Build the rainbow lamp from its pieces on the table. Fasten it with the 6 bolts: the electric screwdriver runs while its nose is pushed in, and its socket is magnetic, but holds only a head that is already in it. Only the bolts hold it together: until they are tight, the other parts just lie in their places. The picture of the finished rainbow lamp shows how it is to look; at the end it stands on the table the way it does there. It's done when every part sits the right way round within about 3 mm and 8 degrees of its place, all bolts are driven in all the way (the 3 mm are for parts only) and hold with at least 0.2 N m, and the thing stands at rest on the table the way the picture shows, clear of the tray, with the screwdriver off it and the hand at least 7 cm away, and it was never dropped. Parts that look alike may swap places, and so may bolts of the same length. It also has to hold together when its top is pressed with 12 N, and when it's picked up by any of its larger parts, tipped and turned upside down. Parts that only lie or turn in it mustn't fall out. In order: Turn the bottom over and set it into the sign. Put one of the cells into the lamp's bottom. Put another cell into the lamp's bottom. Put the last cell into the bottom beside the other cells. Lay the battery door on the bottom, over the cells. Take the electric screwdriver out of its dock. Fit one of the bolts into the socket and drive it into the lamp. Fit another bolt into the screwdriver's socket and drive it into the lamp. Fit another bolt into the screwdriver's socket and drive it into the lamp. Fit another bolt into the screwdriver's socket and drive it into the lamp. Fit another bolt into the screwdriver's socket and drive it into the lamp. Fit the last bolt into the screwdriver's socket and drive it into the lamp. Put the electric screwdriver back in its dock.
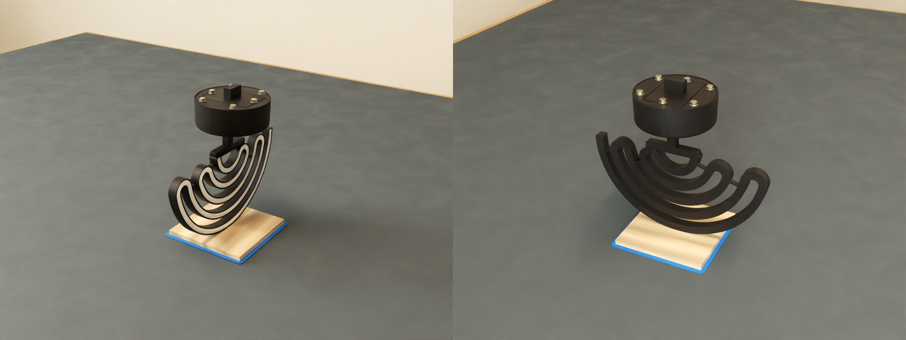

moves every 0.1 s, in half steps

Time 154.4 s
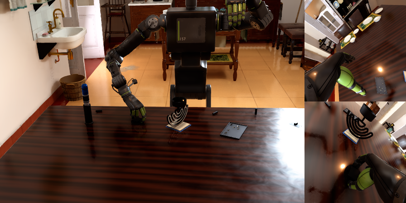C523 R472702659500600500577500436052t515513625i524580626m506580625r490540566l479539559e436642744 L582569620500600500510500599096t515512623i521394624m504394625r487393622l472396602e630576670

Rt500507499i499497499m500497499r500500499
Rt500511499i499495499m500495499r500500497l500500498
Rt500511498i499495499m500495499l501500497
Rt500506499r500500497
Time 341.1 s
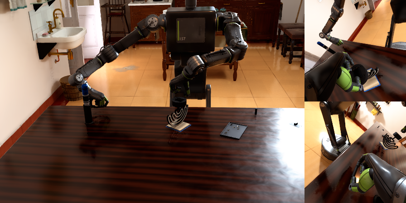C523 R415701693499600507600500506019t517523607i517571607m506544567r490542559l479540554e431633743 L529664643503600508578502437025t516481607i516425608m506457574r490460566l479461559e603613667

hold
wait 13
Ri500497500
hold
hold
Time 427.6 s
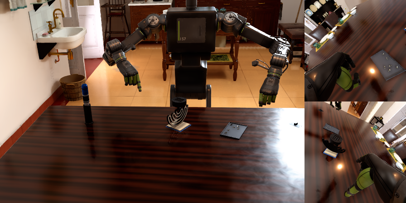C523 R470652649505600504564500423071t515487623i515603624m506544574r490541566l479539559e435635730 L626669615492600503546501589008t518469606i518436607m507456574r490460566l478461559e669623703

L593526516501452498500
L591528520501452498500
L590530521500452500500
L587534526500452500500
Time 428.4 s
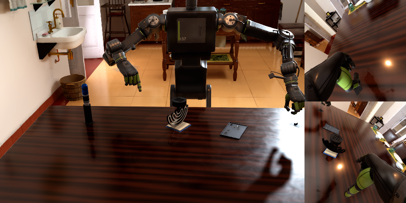C523 R470652649505600504564500423071t515487623i515603624m506544574r490541566l479539559e435635730 L664686626492600498474500597008t518469606i518436607m507456574r490460566l478461559e680616722

L563550539501456498500
L553550537501462498500
L538544529500470500500
L527536524500476500500
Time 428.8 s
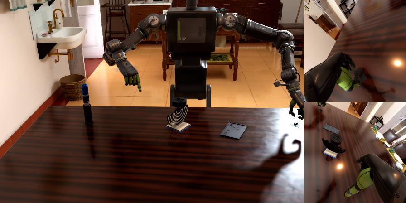C523 R470652649505600504564500423071t515487623i515603624m506544574r490541566l479539559e435635730 L675697633493600496450500586008t518469606i518436607m507456574r490460566l478461559e681618725

L516526516498486499500
L505516506498494499500
L500506503
hold
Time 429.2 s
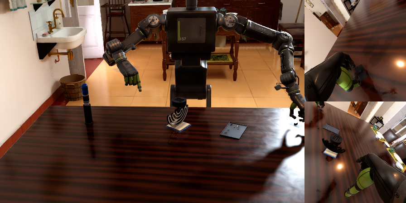C523 R470652649505600504564500423071t515487623i515603624m506544574r490541566l479539559e435635730 L677700634494600495445501584008t518469606i518436607m507456574r490460566l478461559e680620726

L499498502501500498500
hold
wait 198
L499500502
L497506500
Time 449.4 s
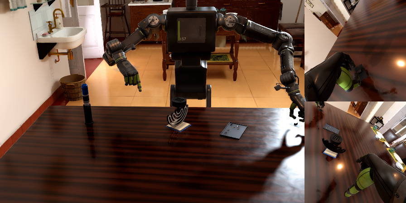C523 R470652649505600504564500423071t515487623i515603624m506544574r490541566l479539559e435635730 L677701634494600496445501584008t518469606i518436607m507456574r490460566l478461559e680620726

L494512498500498500500
L493516500
L494516501
L499514502500500500500
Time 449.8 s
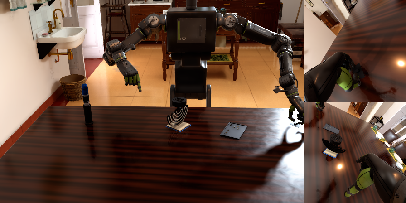C523 R470652649505600504564500423071t515487623i515603624m506544574r490541566l479539559e435635730 L676704634494600496445500583008t518469606i518436607m507456574r490460566l478461559e678623725

L499510502
L499504502
L500500500
hold
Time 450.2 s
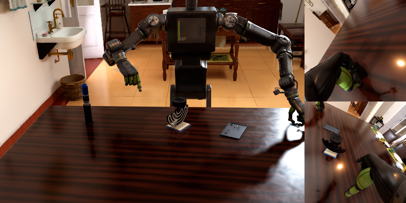C523 R470652649505600504564500423071t515487623i515603624m506544574r490541566l479539559e435635730 L676706634494600496445500583008t518469606i518436607m507456574r490460566l478461559e678625725

L499498502
Lt500497500i500504500
Lt500498499i500502499r500500499
Lt500497499i500502499m500500497r500500497l500500498
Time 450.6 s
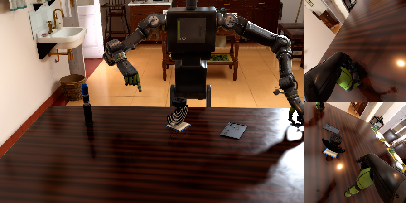C523 R470652649505600504564500423071t515487623i515603624m506544574r490541566l479539559e435635730 L676706634494600496445500583005t518468606i518438607m507456574r490460566l478461559e678625725

Lt500498499i500501499l501500497
Lm500500497r500500497
Lm500500497r500500497l501499498
Lt500499500i500501500m500500497l500499498
Lm500500497r500499498
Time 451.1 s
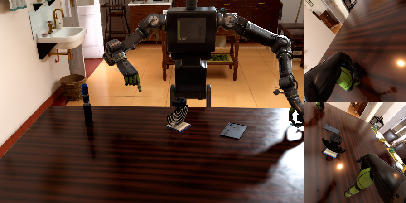C523 R470652649505600504564500423071t515487623i515603624m506544574r490541566l479539559e435635730 L676706634494600496445500583003t518466605i518439607m507456569r490460562l479460556e678625725

Lr500499498l500500499
Lt500499500i500501500l500500499
Li500501500
Lt500499500i500501500
Lt500499500i500501500
Lt500499500i500501500
Lt500499500i500501500
Lt500499500i500501500
hold
Lt500499500i500501500
hold
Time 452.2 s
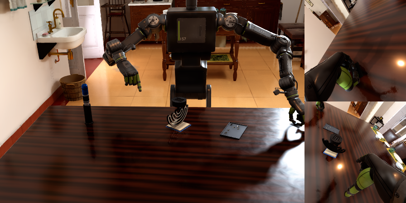C523 R470652649505600504564500423071t515487623i515603624m506544574r490541566l479539559e435635730 L676706634494600496445500583000t518463606i518442607m507456567r490459560l478460554e678625725

L499492502
L499484502i500501500
L500476503t500499500
L500472503
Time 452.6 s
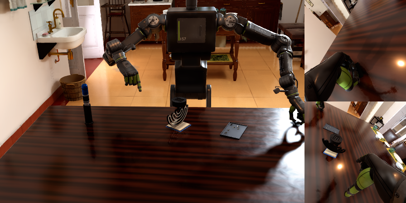C523 R470652649505600504564500423071t515487623i515603624m506544574r490541566l479539559e435635730 L676704634494600496445500583000t518463606i518442607m507456567r490459560l478460554e678623725

L499474502t500498499
L499480502i500502499
hold
L499496502
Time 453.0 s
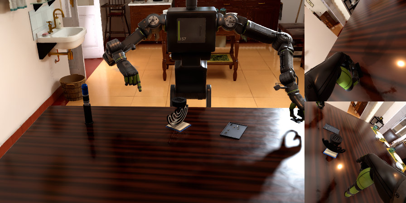C523 R470652649505600504564500423071t515487623i515603624m506544574r490541566l479539559e435635730 L676700634494600496445500583000t518463605i518442607m507456567r490459560l478460554e679621725

hold
Lt500499500
hold
hold
hold
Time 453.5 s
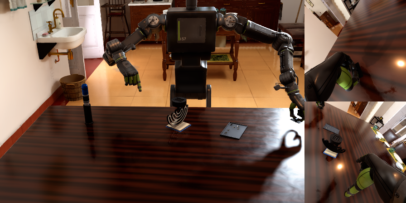C523 R470652649505600504564500423071t515487623i515603624m506544574r490541566l479539559e435635730 L676700634494600496445500583000t518463606i518442607m507456567r490459560l478460554e679621725

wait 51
L497494500
L487482491500510500500
L475466480500522500500
L462454474500530500500
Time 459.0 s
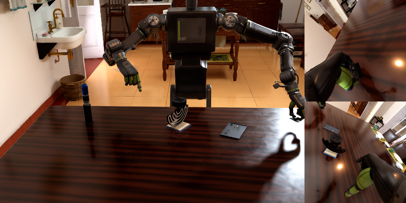C523 R470652649505600504564500423071t515487623i515603624m506544574r490541566l479539559e435635730 L673697632494600497452500588000t518463606i518442607m507456567r490459560l478460554e680620724

L451448469499536502500
L440444463499542502500
L431442462502546501500
L425444465502548501500
